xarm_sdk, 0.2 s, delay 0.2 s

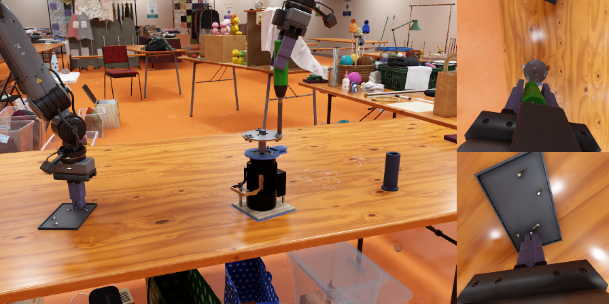R 46 -328 776, -3 2 -100, -71 -71 0, 2. L 350 86 1137, -16 -30 -94, -88 48 -1, 37. Base. Camera 1160 -602 1236, -79 53 -29, 56 83 -1
right.set_servo_cartesian([46.0, -328.4, 775.5, 179.9, 2.0, -44.9])
right.set_gripper_position(14)
left.set_servo_cartesian([349.5, 86.2, 1137.1, -179.6, -19.9, -119.0])
left.set_gripper_position(332)
base.move(0.0, 0.0, 0.0)

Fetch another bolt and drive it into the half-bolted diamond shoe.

right.set_servo_cartesian([48.0, -325.3, 783.9, 180.2, 2.1, -44.6])
right.set_gripper_position(0)
left.set_servo_cartesian([349.8, 86.0, 1145.2, -179.6, -20.0, -119.0])
left.set_gripper_position(0)
base.move(0.1, -0.2, 0.0)
